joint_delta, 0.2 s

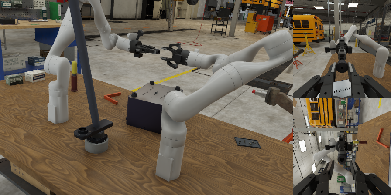R joints -40 58 -70 111 -62 41 44, 470 -18 370, 0 100 0, 0 0 -100, 42. L joints -17 36 -17 112 -82 83 146, 470 55 370, 0 -100 0, -100 0 0, 27. Camera -730 -706 627, 79 51 -35, 57 -82 10

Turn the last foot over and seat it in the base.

R513502495500488486508500 L500500500500500500500487
